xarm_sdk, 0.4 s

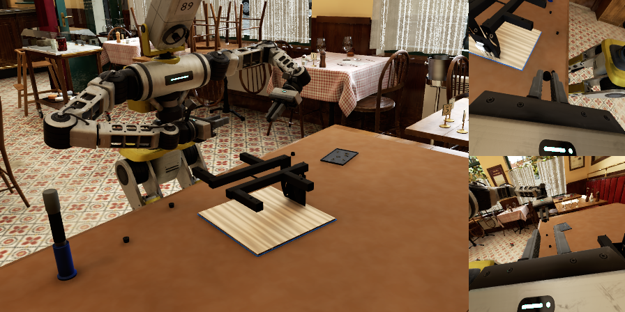R 338 -17 271, -3 100 0, 100 3 0, 28. L 307 249 210, 2 -82 -57, -100 -2 0, 16. Base. Camera 1385 -926 690, -69 63 -37, 69 73 -4
right.set_servo_cartesian([337.5, -17.2, 270.7, 73.5, -89.8, -162.0])
right.set_gripper_position(214)
left.set_servo_cartesian([307.3, 248.9, 209.7, -179.9, -55.5, -89.0])
left.set_gripper_position(127)
base.move(0.0, 0.0, 0.0)

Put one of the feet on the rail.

right.set_servo_cartesian([337.6, -17.2, 270.7, 73.9, -89.8, -162.5])
left.set_servo_cartesian([323.8, 153.1, 242.7, -179.9, -71.4, -88.7])
left.set_gripper_position(4)
base.move(-0.1, -0.1, 0.0)
